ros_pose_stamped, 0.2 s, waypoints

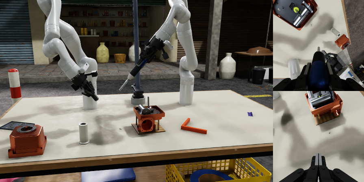R 381 -293 169, -4 59 -81, 96 -19 -19, 0. L 397 -49 342, 1 -62 -78, 76 -50 41, 32. Camera 1592 -265 513, -96 15 -25, 16 99 0
right_pose: {position: {x: 0.3808, y: -0.2930, z: 0.1694}, orientation: {x: -0.752, y: -0.581, z: -0.174, w: 0.258}}
right_gripper: {position: 0.0000}
left_pose: {position: {x: 0.3968, y: -0.0487, z: 0.3416}, orientation: {x: 0.856, y: 0.396, z: -0.135, w: 0.302}}
left_gripper: {position: 0.0320}

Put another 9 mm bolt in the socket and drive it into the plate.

right_pose: {position: {x: 0.3820, y: -0.2911, z: 0.1675}, orientation: {x: -0.771, y: -0.559, z: -0.166, w: 0.256}}
left_pose: {position: {x: 0.4065, y: -0.0323, z: 0.3438}, orientation: {x: 0.870, y: 0.379, z: -0.121, w: 0.293}}
left_gripper: {position: 0.0004}
